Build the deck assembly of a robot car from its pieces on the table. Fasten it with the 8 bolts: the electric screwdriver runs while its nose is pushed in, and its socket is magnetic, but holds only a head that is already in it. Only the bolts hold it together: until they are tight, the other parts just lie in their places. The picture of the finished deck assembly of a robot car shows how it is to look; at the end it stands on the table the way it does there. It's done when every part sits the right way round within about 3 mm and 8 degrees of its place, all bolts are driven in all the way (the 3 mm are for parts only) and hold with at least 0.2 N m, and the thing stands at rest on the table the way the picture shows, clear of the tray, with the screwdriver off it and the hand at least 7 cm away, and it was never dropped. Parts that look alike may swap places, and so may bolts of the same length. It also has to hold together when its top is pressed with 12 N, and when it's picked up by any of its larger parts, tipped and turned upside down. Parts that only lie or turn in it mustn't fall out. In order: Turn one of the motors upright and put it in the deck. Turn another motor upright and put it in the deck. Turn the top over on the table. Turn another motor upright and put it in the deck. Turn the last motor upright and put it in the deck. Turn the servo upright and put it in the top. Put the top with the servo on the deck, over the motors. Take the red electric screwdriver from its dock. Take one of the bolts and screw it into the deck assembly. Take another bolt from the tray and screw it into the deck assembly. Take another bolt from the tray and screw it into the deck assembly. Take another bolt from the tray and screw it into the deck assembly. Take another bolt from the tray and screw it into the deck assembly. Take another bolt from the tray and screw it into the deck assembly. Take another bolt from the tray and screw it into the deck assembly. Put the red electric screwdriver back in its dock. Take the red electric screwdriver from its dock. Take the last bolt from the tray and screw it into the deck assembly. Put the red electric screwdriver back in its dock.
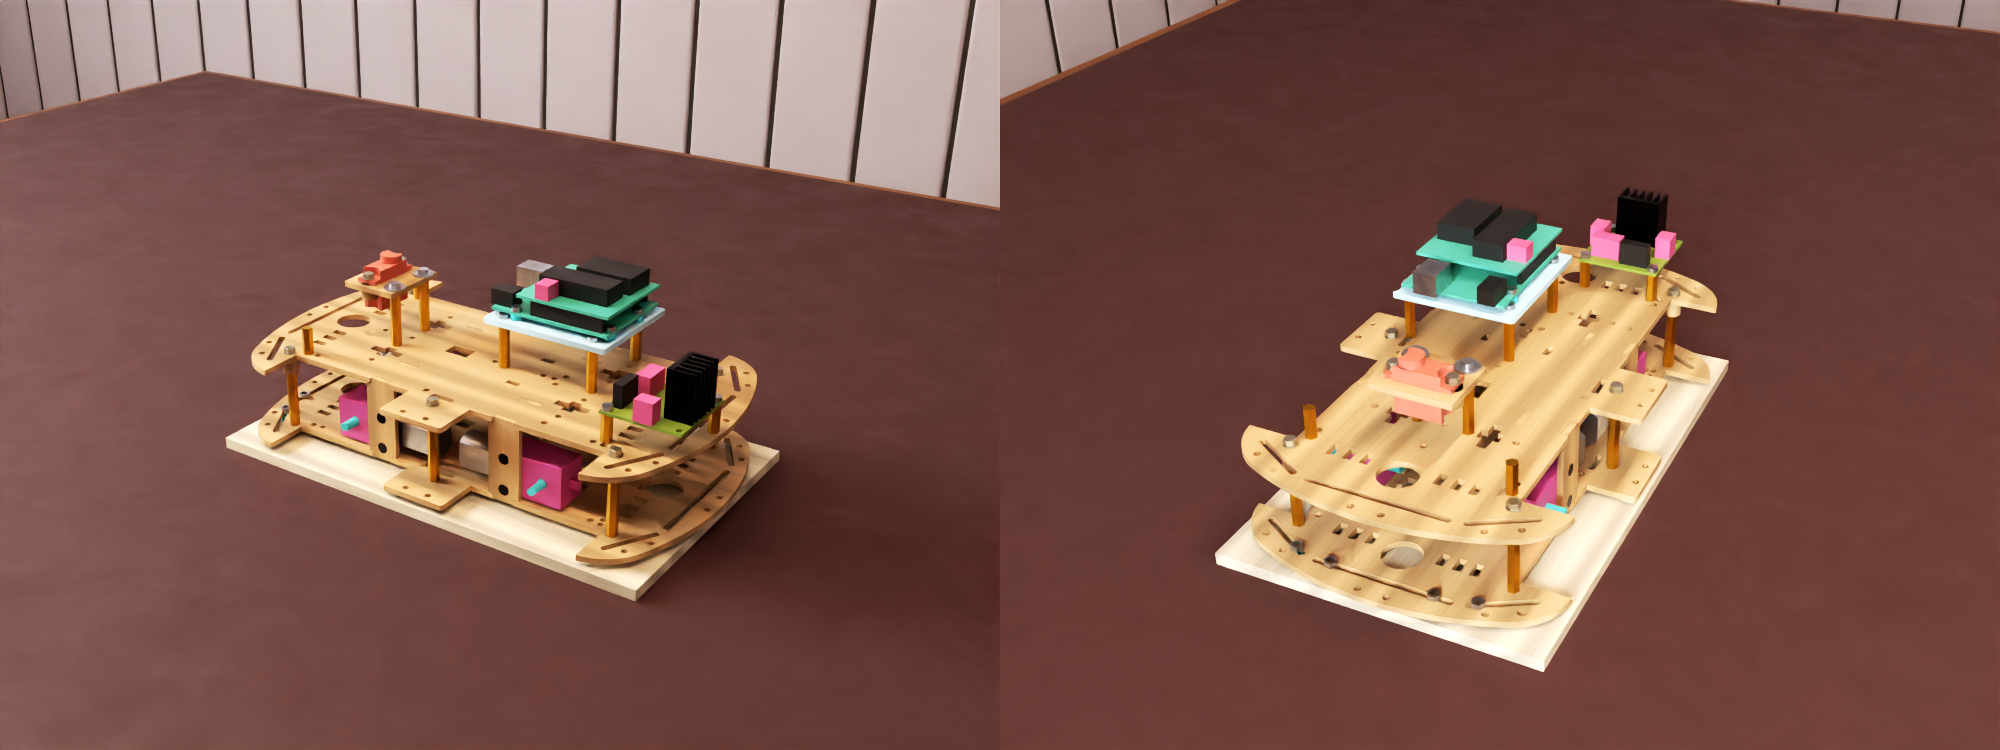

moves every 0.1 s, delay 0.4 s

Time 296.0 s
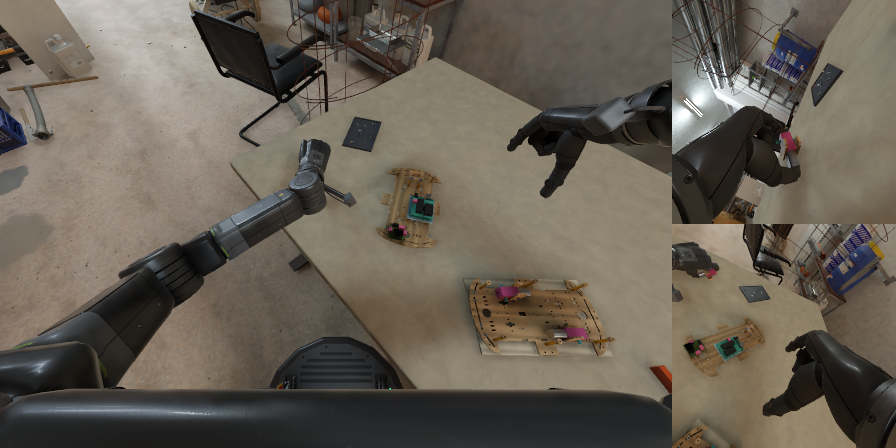C558 R582582334500600500482500598063t515494624i515600625m506543574r490540566l479539559e637555252 L484636389477577559474553420037t515489625i515418625m506456563r490459557l478459551e428607291 E500555

L497501498501484478500
L497502498501484478500
L498502498502484478500
L498503499502484478500
L497503499502484478500
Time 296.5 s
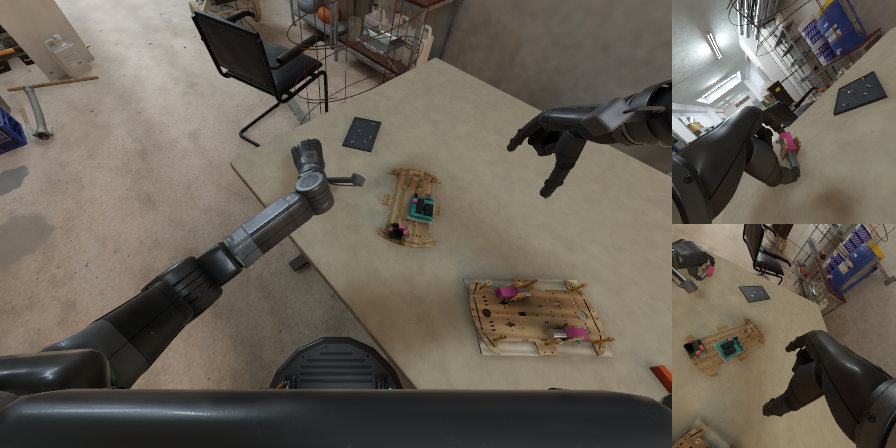C558 R582582334500600500482500598063t515494624i515600625m506543574r490540566l479539559e637555252 L484635389493582557519557420038t514489625i515418625m506455563r490457556l478458551e435613287 E500555

L497504499501485479500e514503496
L497503499501485479500
L497503499502484478500
L497503498502484478500e510499500
L498504498502485479500t502482498e502496505
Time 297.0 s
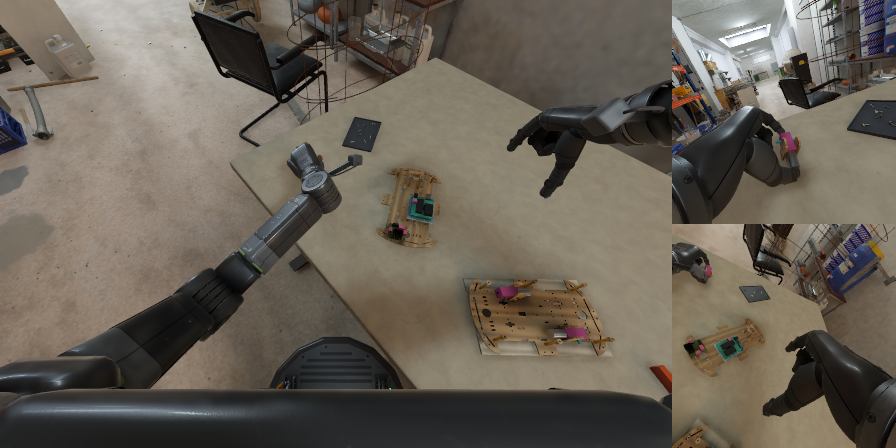C558 R582582334500600500482500598063t515494624i515600625m506543574r490540566l479539559e637555252 L484637389509580560561543433038t514489625i515418625m506455563r490457556l478458551e444616283 E500555

L498505499501489485500e497496507
L498507498500493491500
L498504499500497496500
Lt500482498
Le498498502
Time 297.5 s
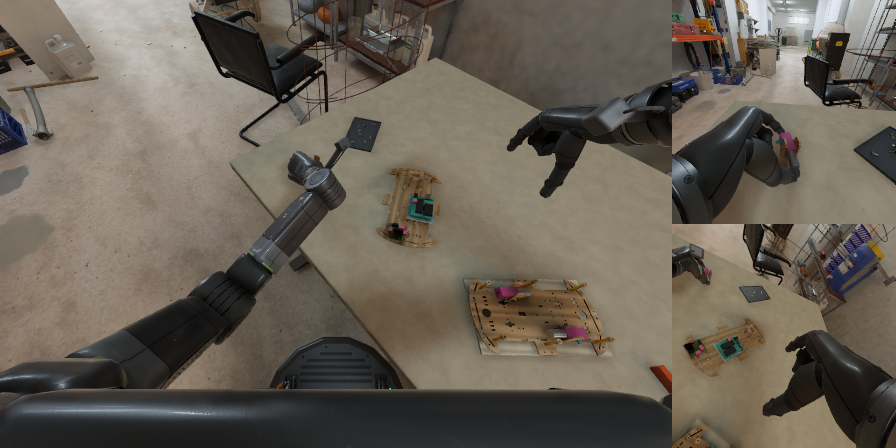C558 R582582334500600500482500598063t515494624i515600625m506543574r490540566l479539559e636555252 L484639389521572566588516455038t514489625i515417625m506455563r490457556l478458551e449616282 E500555

hold
L499502500i502518498
hold
hold
hold
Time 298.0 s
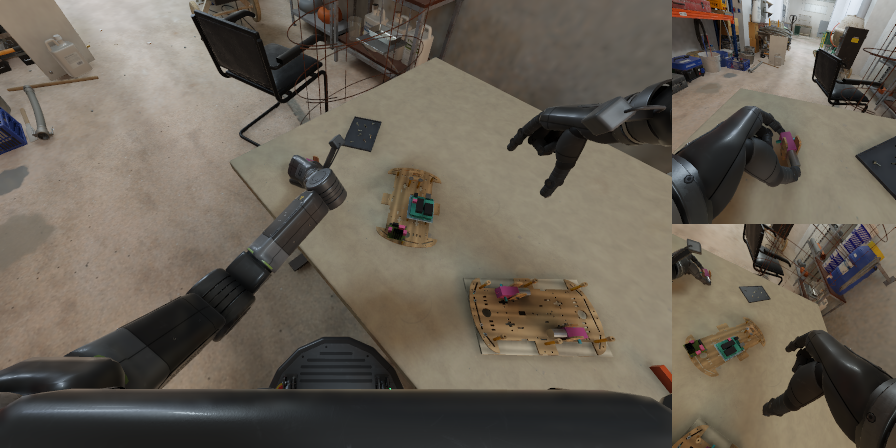C558 R582582334500600500482500598063t515494624i515600625m506543574r490540566l479539559e637555252 L484640389523570568592508461038t515489625i515417626m506455563r490457556l478458551e448616283 E500555

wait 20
Lt500487499i501512499
Lt500496500i500504500
Lt500501500i500499500
Lt500501500i500499500
Lt500502500i500498500
Lt500502500i500498500
Lt500506500i500494500m500501502r500501502l500501501
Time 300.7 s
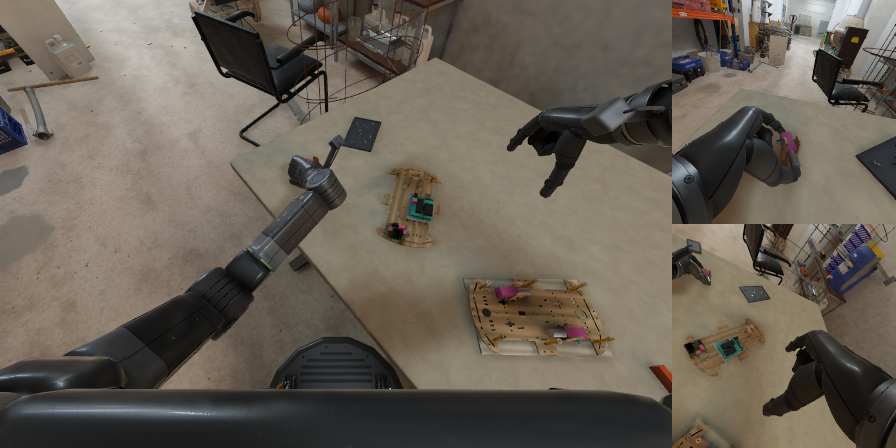C558 R582582334500600500482500598063t515494624i515600625m506543574r490540566l479539559e637555252 L484640389523570568592508461038t515489625i516417626m506455563r490457556l478458551e448616284 E500555

Lt500510500i500489500m500501506r500502503l500501503
Li499492500r500502507
Lm500500506r500500504l501501506
Lm500500506r500500503
Li500501500r500500502l500500503
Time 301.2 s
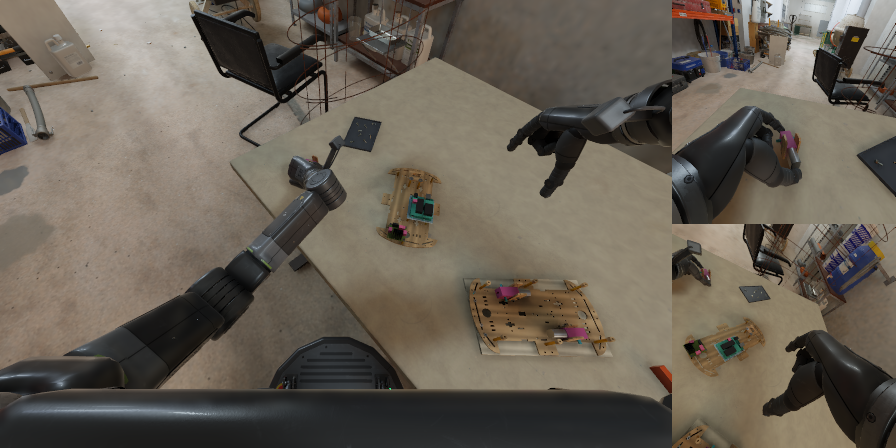C558 R582582334500600500482500598063t515494624i515600625m506543574r490540566l479539559e637555252 L483641389523570568591509461044t516493625i516412626m506455563r490457556l478459551e448616283 E500555

Lr500500502l500500502
Lm500500501r500500502
hold
Lr500501501
Lr500501501
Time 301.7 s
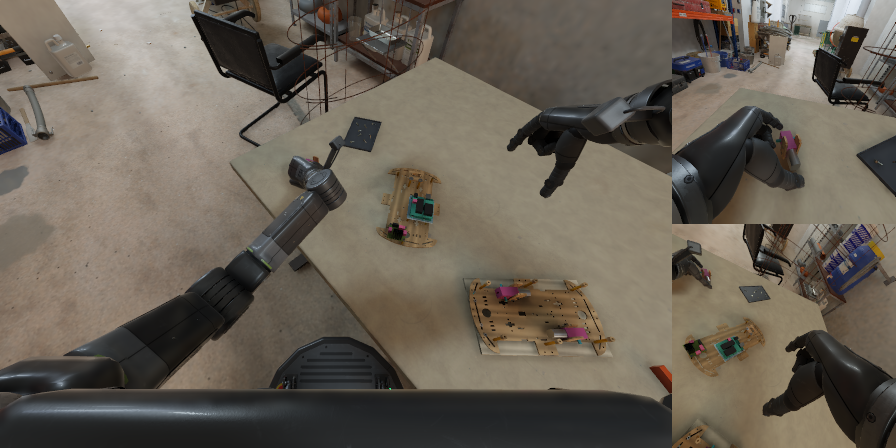C558 R582582334500600500482500598063t515494624i515600625m506543574r490540566l479539559e637555252 L484641389523570568591509460056t516502625i515404626m506456573r490459563l478460558e448616284 E500555

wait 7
L498493496t499498500i500502500
L496483490t500494501i501506501m500500498r500500499l501500499
L496477488500501500500t500483501i501516501m500500497r500500497l500500498
L497477493500502501500t501470498i502529498m500500497l500500497
L498481499498508504500t501473497i501526497m500500497r500500497l501500497
L498487503495518509500t500508499i499490499m500500503r500500502l500500502
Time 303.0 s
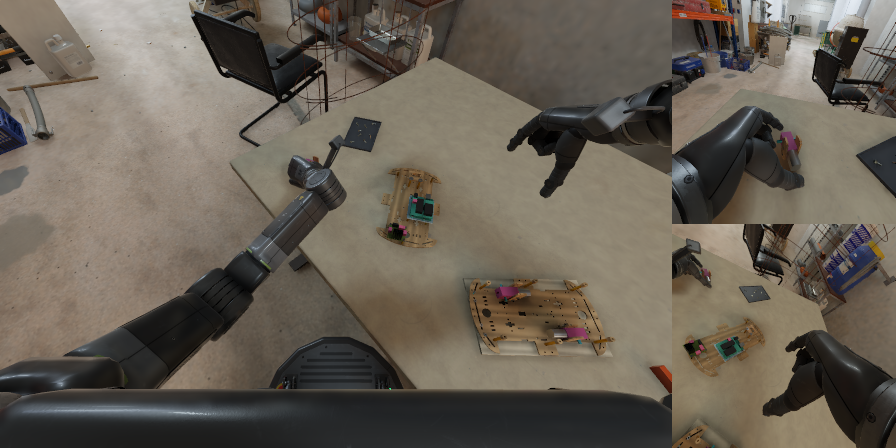C558 R582582334500600500482500598063t515494624i515600625m506543574r490540566l479539559e637555252 L483639388523570568591509460054t515500625i515407626m506456574r490460566l478460559e448616283 E500555

L497492505492525513500t499515501i498484501m500500502r500500502l500500502e470491511
L497493506492528515500t499516500i499485500m500500503r500500502
L498492505492528515500t499500500i500501500r500500502l500500501
L499492505492529515500t500501500i500500499
L499493506492528515500t500498500i500502500m500500501e474477519
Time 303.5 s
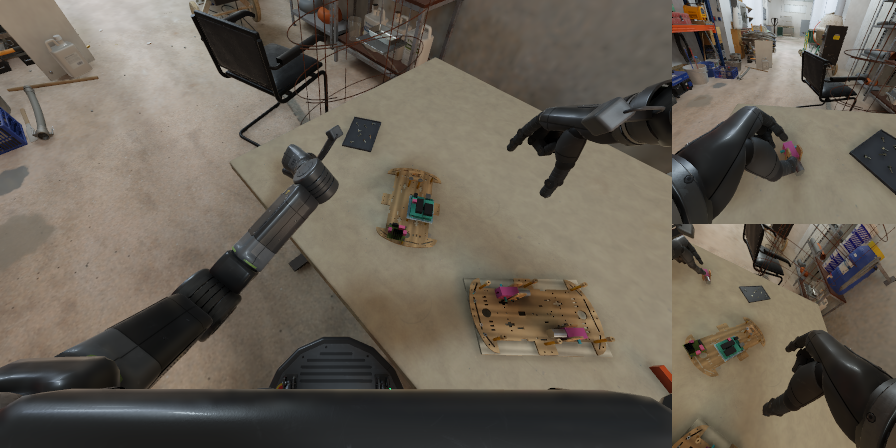C558 R582582334500600500482500598063t515494624i515600625m506543574r490540566l479539559e636555252 L482631386527575560582514445025t516481625i516424626m506456572r490460564l479461558e442616283 E500555

L499494506492528515500
L499494506492528515500t500497499i500503500
L499493506492528515500t501489499i501511499m500500498r500500498l501500499
L499493506492528515500t502480497i502520497m500500497r500500497l501500497
L500493505491528515500t502470492i503529492m500500497r500500497
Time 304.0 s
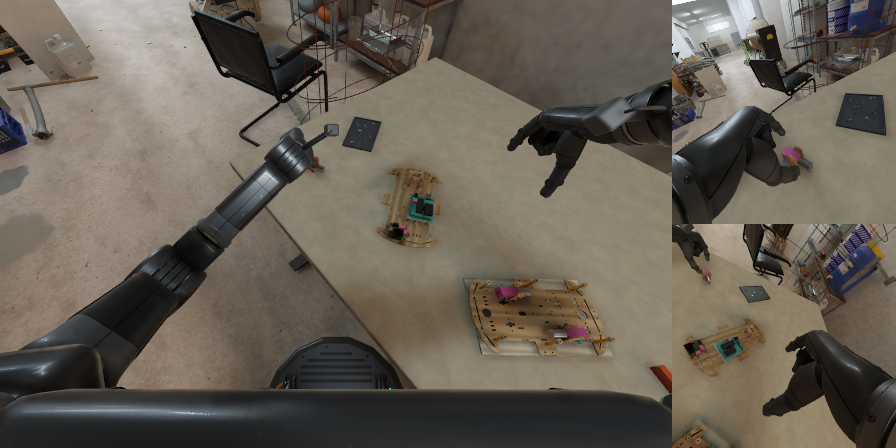C558 R582582334500600500482500598063t515494624i515600625m506543574r490540566l479539559e637555252 L482628388528590533541520411034t515487625i515419625m506456574r490460566l478460559e428608291 E500555

L501494505491529515500t499505501i499494501m500500502r500500502l500500502
L501493505492529514500m500500502r500500502l500500502
L501494503494522511500i498483504m500500502r500500502
L500496501497512506500l500500501
hold
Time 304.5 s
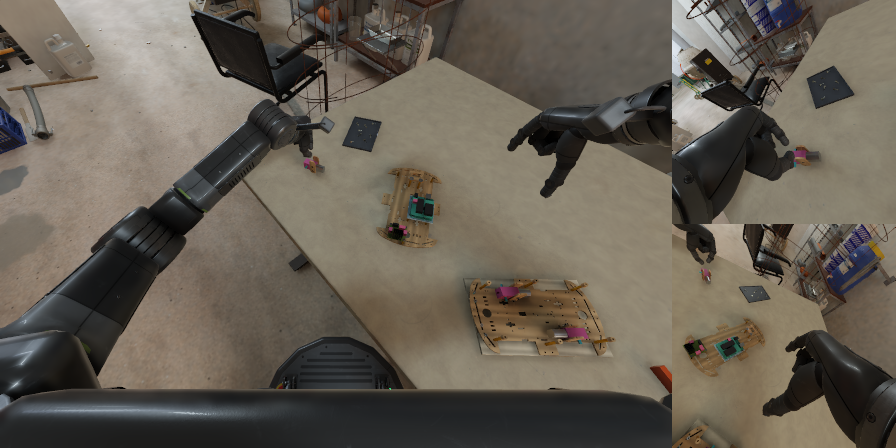C558 R582582334500600500482500598063t515494624i515600625m506543574r490540566l479539559e637555252 L481626390512599508489510401000t517462620i517445620m506456571r490460563l479460557e422594301 E500555

hold
hold
hold
hold
hold
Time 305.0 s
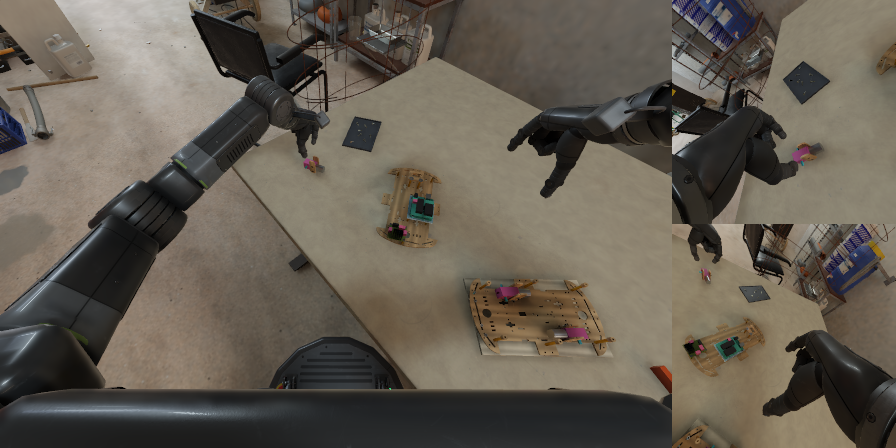C558 R582582334500600500482500598063t515494624i515600625m506543574r490540566l479539559e637555252 L481625391500600499463500407025t515481624i515426625m506457574r490460566l479461560e425585307 E500555

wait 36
L501503499500501500500t500499500i500501500
L506511497500504500500
L508518496500506500500t500497500i500503500
L506518496500505500500t501492499i501507499m500500498r500499498l500500498
L502516497t501490498i501509498m500500497r500500497
L500514498t500502500i500498500m500500501r500500501l500500501
L499511499l500500501
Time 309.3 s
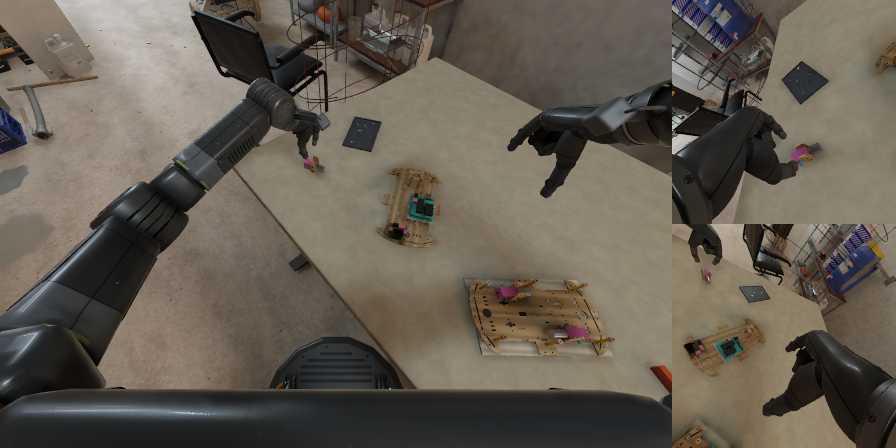C558 R582582334500600500482500598063t515494624i515600625m506543574r490540566l479539559e637555252 L482627391500600499462500408024t515481624i515426625m506457574r490460566l479461560e425586306 E500555

L499505499l500500501
hold
hold
hold
hold
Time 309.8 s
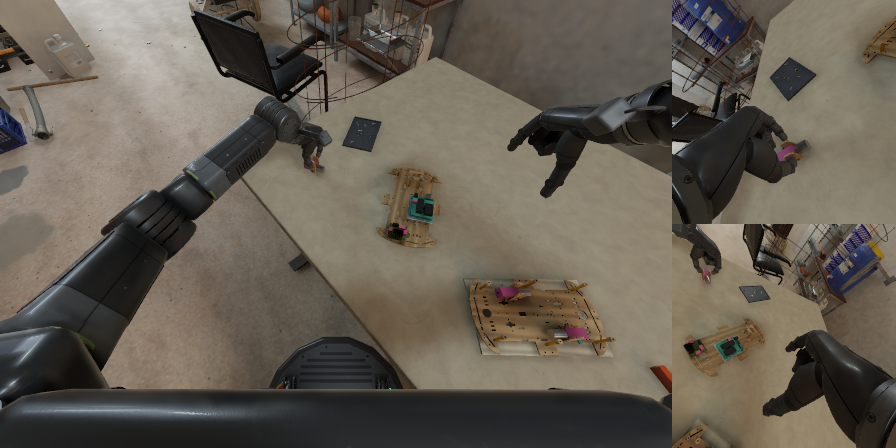C558 R582582334500600500482500598063t515494624i515600625m506543574r490540566l479539559e637555252 L484635390500600499458499409019t515477624i516429625m507457574r490460566l479461559e427589305 E500555

Lt500498500i500501500
Lt500495500i500504500
hold
Lt500496500i500504500
Lt500497500i500504500
Lt500497500
Lt500497500i500504500
Lt500497500i500504500
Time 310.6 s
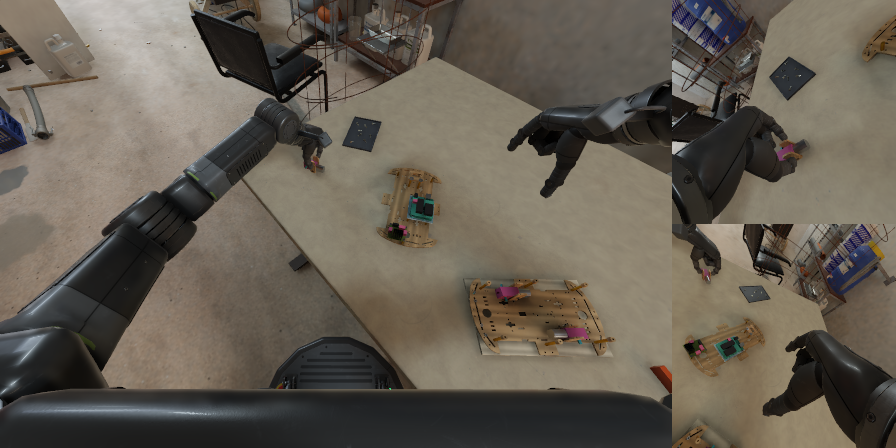C558 R582582334500600500482500598063t515494624i515600625m506543574r490540566l479539559e637555252 L484636390500600499458499409016t515475624i516431625m507457574r490460566l478461559e427590305 E500555

Lt500501500i499500500
Lt500497499i500504499m500500499r500500499
Lt500492498i501508498m500500497r500500497l500500498
Lt501489497i502511497l501500497
Lm500500497r500500497
Lt501489498i501511497m500500497r500500497l501499498
Lm500500497r500500497l500500498
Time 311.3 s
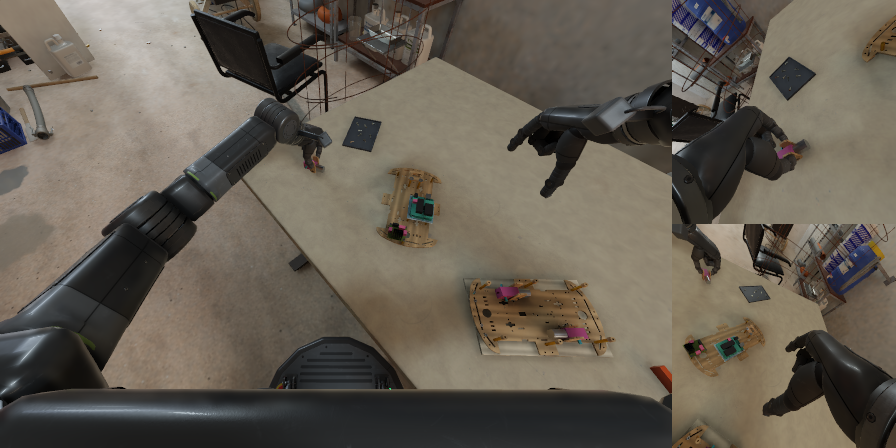C558 R582582334500600500482500598063t515494624i515600625m506543574r490540566l479539559e637555252 L484635390500600499458500409012t515472624i515434625m507457574r490460566l478461559e427590305 E500555

Lm500500497r500500497l500500498
Lm500500497r500500497l500500498
Lm500500497l500499498
Lm500500497r500499498l500499498
Lm500500497l500499498
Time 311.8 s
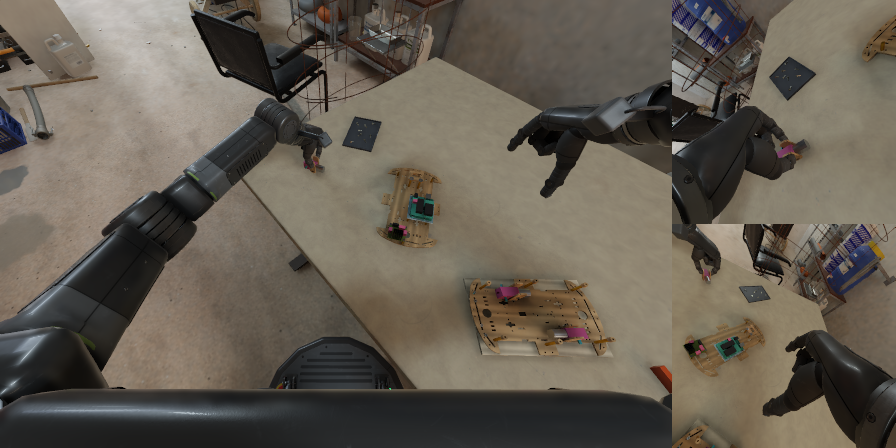C558 R582582334500600500482500598063t515494624i515600625m506543574r490540566l479539559e637555252 L484635390500600499458500409010t515471624i515436625m507456569r490460561l479460555e427590305 E500555

Lm500499498r500499498
Lr499499499l500499499
Lm500499499r499499499
Lr499498499
hold
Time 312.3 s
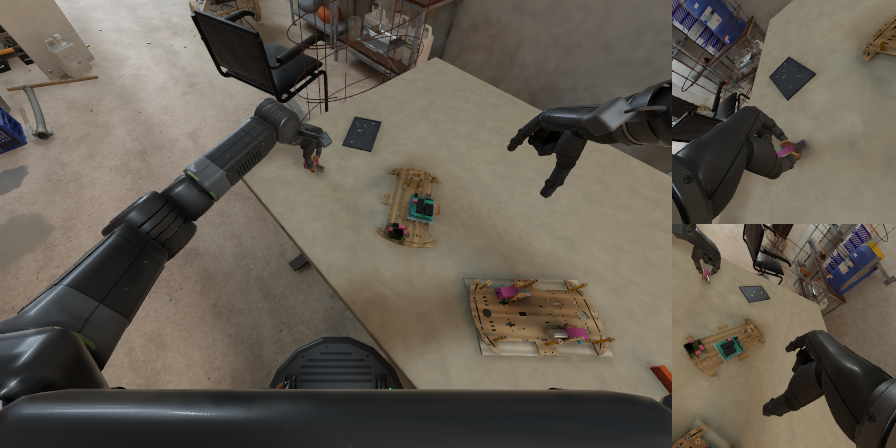C558 R582582334500600500482500598063t515494624i515600625m506543574r490540566l479539559e637555252 L484635390500600499458499409010t515471624i515436625m507456564r490459558l478459552e427590305 E500555

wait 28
Lt501489497
hold
hold
hold
hold
hold
hold
hold
hold
hold
hold
hold
hold
hold
L500493500
L500481500
L500466500
L500455499e494481508
L499454499
L499462499
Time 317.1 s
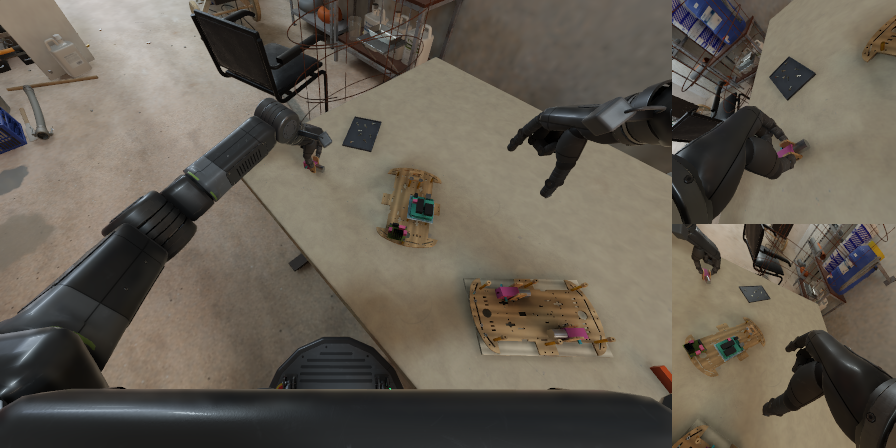C558 R582582334500600500482500598063t515494624i515600625m506543574r490540566l479539559e637555252 L484635390500600499458499409010t515470624i515435625m507455563r490457556l478458551e427589305 E500555

L499475498
L499487499
hold
hold
L499498499
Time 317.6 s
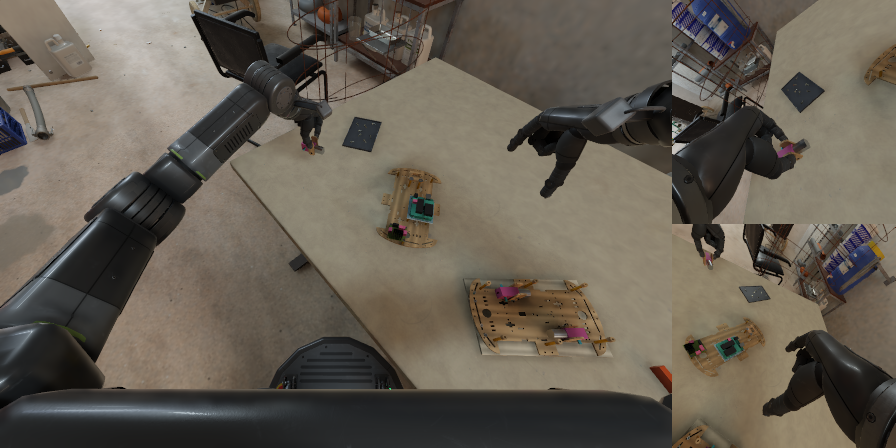C558 R582582334500600500482500598063t515494624i515600625m506543574r490540566l479539559e637555252 L484616390500600500458500409010t515470624i515435625m507455563r490457556l478458551e425582308 E500555

hold
B499500499
B494497491
B483491476
B471484459
B461479445
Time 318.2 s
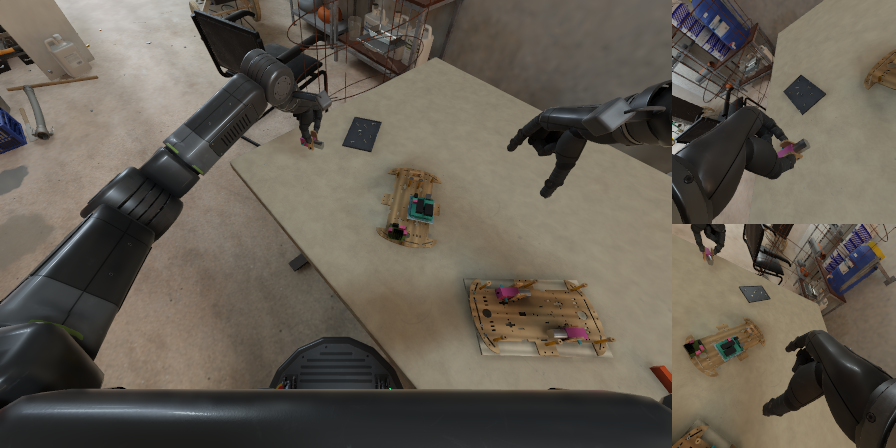C558 R582582334500600500482500598063t515494624i515600625m506543574r490540566l479539559e637555252 L484613390500600499457499409010t515470624i515435625m507455563r490457556l478458551e425581309 E500555

B456478439
B455478438
B460480444
Li502510497 B470484457
B482491475
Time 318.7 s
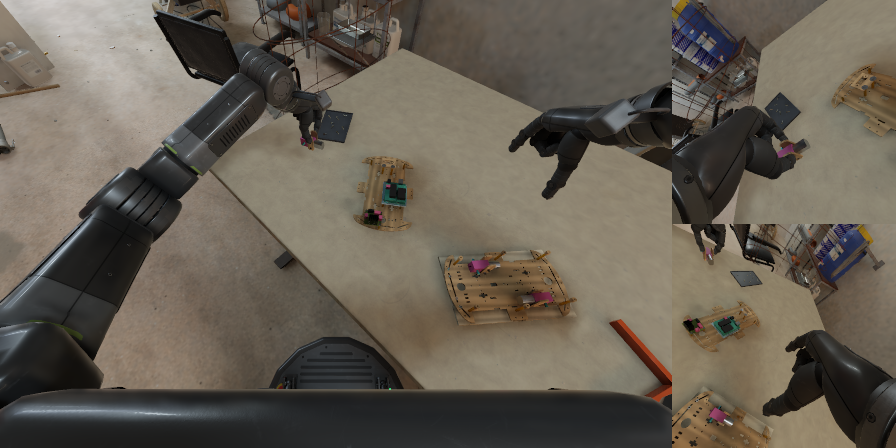C558 R582582332500600500482500598063t515494624i515600625m506543574r490540566l479539559e638554249 L484613388501600499457500410010t515470624i515435625m507455563r490457556l478458551e425581307 E500555

B492495488
B492492486
B484483470
B473474453
B466468443
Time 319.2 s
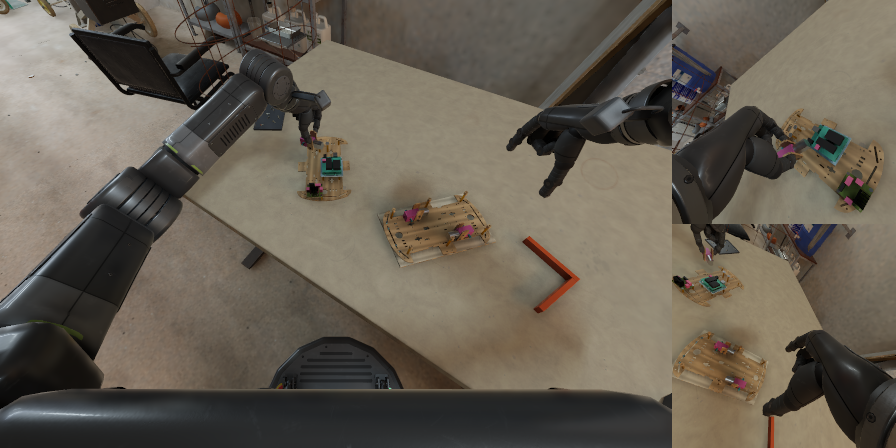C558 R581582334499600501482499598063t515494624i515600625m506543574r490540566l479539559e635555254 L483612390500600500458500409010t515470624i515435625m507455563r490457556l478458551e423581311 E500555

B462465438
B464466440
B470472449
B478480462
B489490480
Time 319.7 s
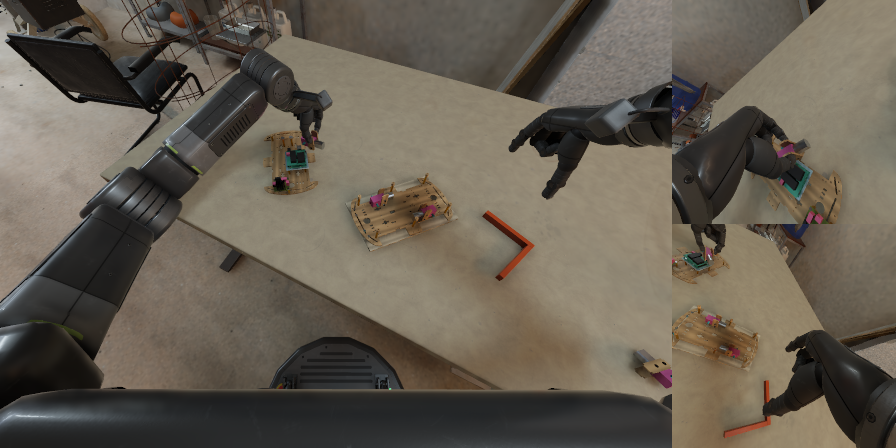C558 R582582332500600500483500598063t515494624i515600625m506543574r490540566l479539559e638554249 L485613389501600499457500410010t515470624i516435625m507455563r490457556l478458551e425581307 E500555

B495493489
B493487482
B486475465
B480464449
B475458440
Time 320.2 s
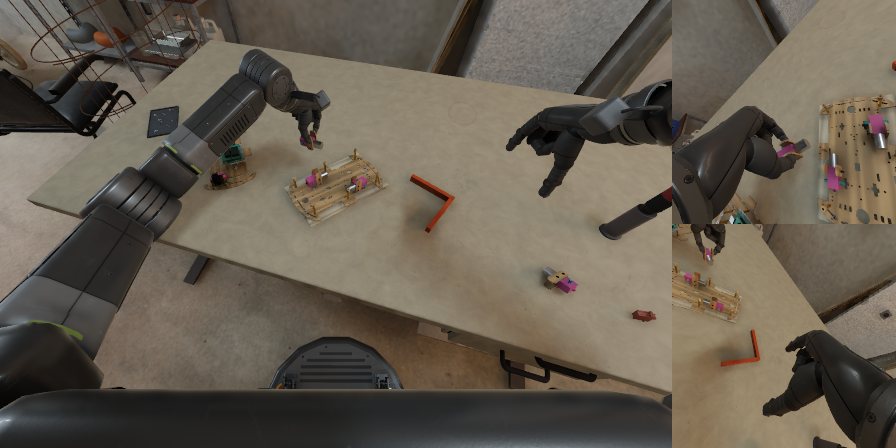C558 R581582334499600501482499598063t515494624i515600625m506543574r490540566l479539559e635555254 L483613390500600500458500409010t515470624i516435625m507455563r490457556l478458551e423581310 E500555

B473456437
B475459441
Lt502489497 B481467451
B487477467
B494490486
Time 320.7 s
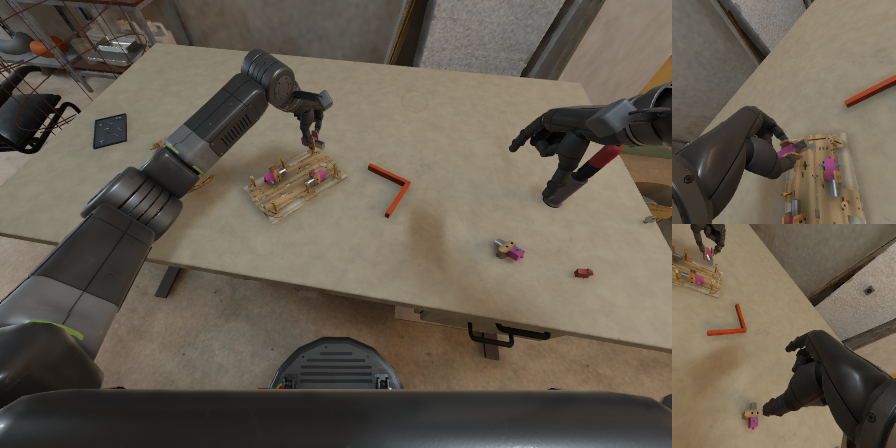C558 R582582333500600500483500598063t515494624i515600625m506543574r490540566l479539559e637554250 L485613389500600499457500410010t515470624i516435625m507455563r490457556l478458551e425580308 E500555

hold
hold
hold
Lt500490497
hold
